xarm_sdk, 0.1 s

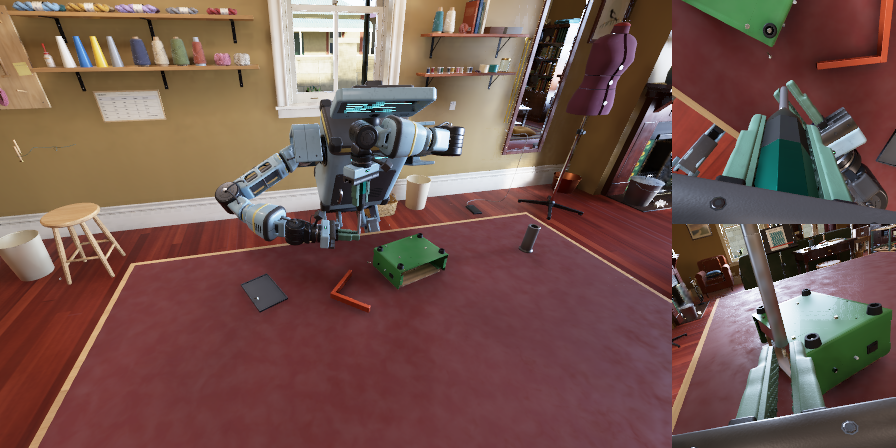R 422 -132 123, 20 98 -9, 98 -20 0, 12. L 425 -123 260, 0 0 -100, 48 -88 0, 31. Base. Camera 1260 -399 688, -84 20 -51, 23 97 0
right.set_servo_cartesian([421.6, -131.5, 123.5, -177.7, -85.0, 76.0])
right.set_gripper_position(91)
left.set_servo_cartesian([424.9, -122.7, 259.6, -179.8, 0.2, 28.4])
left.set_gripper_position(241)
base.move(0.0, 0.0, 0.0)

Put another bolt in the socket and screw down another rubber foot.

right.set_servo_cartesian([421.0, -141.9, 123.5, -185.3, -84.3, 83.7])
left.set_servo_cartesian([424.9, -122.7, 263.6, -179.8, 0.2, 28.4])
left.set_gripper_position(118)
base.move(0.0, -0.2, 0.0)
